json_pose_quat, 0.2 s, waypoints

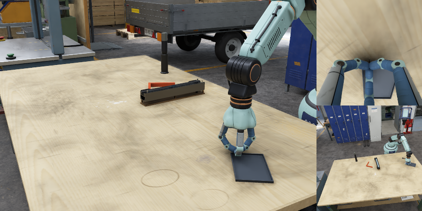R 551 136 7, 1 0 -100, -45 89 0, 1, tips 0 -8 132, 7 4 132, -8 4 133. Base. Camera 1169 836 489, -43 -84 -34, -89 46 -1
{"arm": {"position": [0.551, 0.136, 0.007], "rotation": [0.004, -0.232, 0.973, 0.000], "gripper": 0.001, "thumb": [0.000, -0.008, 0.132], "index": [0.007, 0.004, 0.132], "middle": [-0.008, 0.004, 0.133]}, "base": [0.000, 0.000, 0.000]}

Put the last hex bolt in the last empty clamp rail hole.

{"arm": {"position": [0.551, 0.136, 0.011], "gripper": 0.000, "thumb": [0.000, -0.007, 0.132], "index": [0.004, 0.003, 0.130], "middle": [-0.005, 0.002, 0.130]}}
